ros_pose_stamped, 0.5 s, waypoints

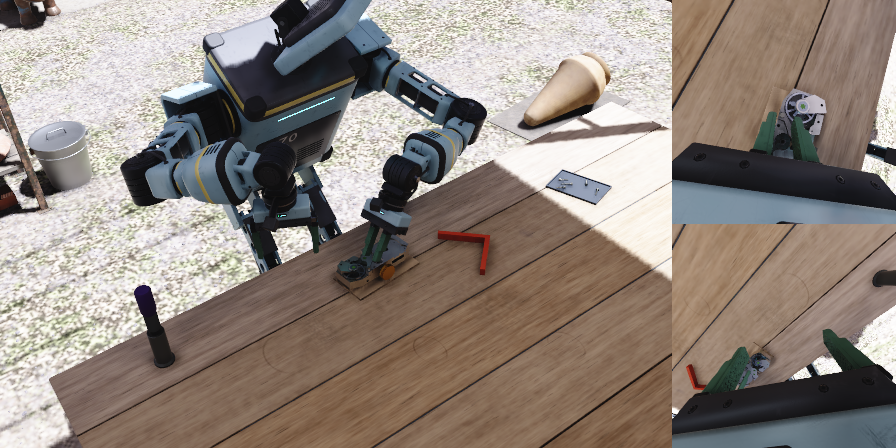R 556 -301 267, 0 0 -100, -51 -86 0, 104. L 504 -57 84, 8 -53 -84, -99 -16 1, 22. Base. Camera 1666 -848 1288, -67 41 -62, 57 82 -8
right_pose: {position: {x: 0.5560, y: -0.3015, z: 0.2674}, orientation: {x: 0.965, y: -0.263, z: -0.002, w: 0.001}}
right_gripper: {position: 0.1037}
left_pose: {position: {x: 0.5040, y: -0.0567, z: 0.0845}, orientation: {x: 0.732, y: -0.620, z: 0.212, w: 0.184}}
left_gripper: {position: 0.0222}
base: {forward: 0.0000, left: 0.0000, turn_left: 0.000}

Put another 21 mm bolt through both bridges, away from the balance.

right_pose: {position: {x: 0.5557, y: -0.3019, z: 0.2678}, orientation: {x: 0.965, y: -0.262, z: -0.002, w: -0.003}}
left_pose: {position: {x: 0.5037, y: -0.0514, z: 0.1047}, orientation: {x: 0.732, y: -0.622, z: 0.213, w: 0.176}}
base: {forward: 0.0000, left: 0.0003, turn_left: 0.000}
